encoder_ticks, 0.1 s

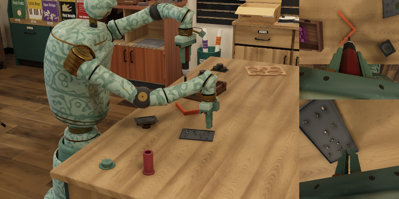R joints 70 8 -28 55 73 -130 86, 660 -201 42, 5 -2 -100, 37 93 0, 6. L joints 126 11 -99 75 150 -112 65, 544 30 276, 0 0 -100, -57 -82 0, 31. Torso joints 228. Base. Camera 631 -1896 855, -13 92 -38, 99 12 -3
2844,2139,1730,2674,2882,568,3029,6,3482,2174,924,2904,3753,769,2788,31,228,0,0,2048

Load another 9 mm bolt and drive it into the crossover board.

2842,2140,1731,2678,2883,567,3031,8,3484,2173,924,2904,3755,767,2788,18,228,0,0,2048
